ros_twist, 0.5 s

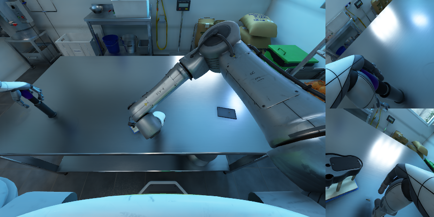R 467 40 49, 5 5 -100, 94 -33 3, 5, tips 17 36 122, 18 66 124, 7 47 80, -11 44 71. L 569 713 136, -10 5 -99, -93 34 11, 52, tips 12 -13 134, 26 -81 136, 7 -81 135, -11 -43 71. Base. Head 0 52. Camera 129 2 640, 61 0 -79, 0 -100 0

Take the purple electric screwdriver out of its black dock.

right_twist: {linear: {x: 0.000, y: 0.000, z: 0.000}, angular: {x: 0.00, y: 0.00, z: 0.00}}
right_gripper: {position: 0.005}
right_thumb: {thumb_x: 0.000, thumb_y: 0.000, thumb_z: 0.000}
right_index: {index_x: 0.000, index_y: 0.000, index_z: 0.000}
right_middle: {middle_x: 0.000, middle_y: 0.000, middle_z: 0.000}
right_ring: {ring_x: 0.000, ring_y: 0.000, ring_z: 0.000}
left_twist: {linear: {x: 0.000, y: 0.000, z: 0.000}, angular: {x: 0.00, y: 0.00, z: 0.00}}
left_gripper: {position: 0.033}
left_thumb: {thumb_x: 0.002, thumb_y: -0.012, thumb_z: -0.001}
left_index: {index_x: 0.000, index_y: 0.006, index_z: 0.000}
left_middle: {middle_x: 0.000, middle_y: 0.008, middle_z: 0.001}
left_ring: {ring_x: 0.000, ring_y: 0.000, ring_z: 0.005}
cmd_vel: {linear: {x: 0.000, y: 0.000}, angular: {z: 0.000}}
head: {pan: 0.00, tilt: 0.00}
